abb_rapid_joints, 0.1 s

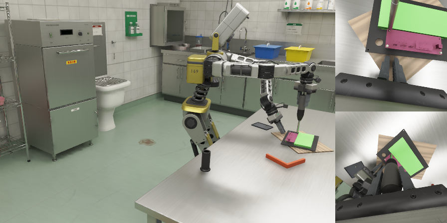R joints 92 17 -90 58 -88 91 -8, 572 -119 968, 0 0 -100, 74 -67 0, 37. L joints 83 -7 -124 77 -133 49 93, 491 -111 781, 54 -20 -82, -34 -94 0, 10. Torso joints 404. Base. Camera 254 -1911 1443, -25 92 -31, 96 27 2
T_ROB_R: MoveAbsJ [92.4,17.2,-90.5,57.7,-88.1,91.4,-7.6], vmax, fine, tool0;
T_ROB_R: g_MoveTo 37.4;
T_ROB_L: MoveAbsJ [83.0,-7.2,-123.8,76.5,-133.4,49.4,92.9], vmax, fine, tool0;
T_ROB_L: g_MoveTo 9.5;
Set_torso [403.9];
Set_base [0.0,0.0,0.0];

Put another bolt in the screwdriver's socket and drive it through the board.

T_ROB_R: MoveAbsJ [92.5,17.1,-90.4,57.8,-88.0,91.6,-7.5], vmax, fine, tool0;
T_ROB_R: g_MoveTo 27.6;
T_ROB_L: MoveAbsJ [82.8,-7.3,-123.9,76.3,-133.1,49.2,92.7], vmax, fine, tool0;
T_ROB_L: g_MoveTo 9.8;
